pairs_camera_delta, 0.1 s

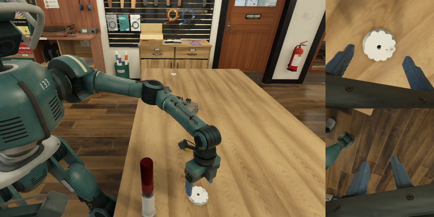R -208 244 257, -1 87 50, 57 42 -71, 38. L 127 264 640, -1 86 50, 84 -27 47, 86. Base. Camera 605, 1 -87 -50

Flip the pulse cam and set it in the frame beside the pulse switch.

R: position x=+0 y=+0 z=+0 | L: position x=+0 y=+9 z=+5 | base forward=+0 left=+0 turn_left=+0.0
